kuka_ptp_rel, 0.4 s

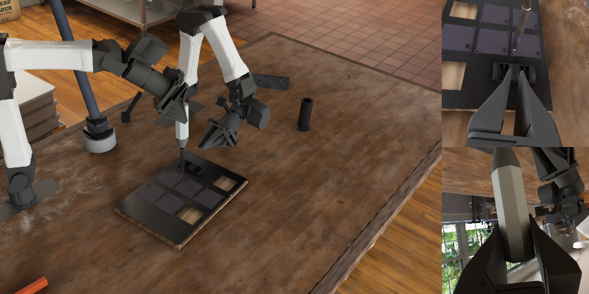R joints 53 0 94 33 89 0, 319 51 224, 46 64 -61, -81 59 0, 34. L joints -1 10 133 39 30 88, 318 134 86, 0 -87 -50, -100 0 0, 12. Camera 1034 -653 883, -51 62 -60, 75 66 4

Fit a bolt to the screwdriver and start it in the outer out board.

R: PTP_REL {A1 0.02, A2 0.00, A3 0.53, A4 -0.32, A5 0.08, A6 0.13}
R: GRIP(23.8)
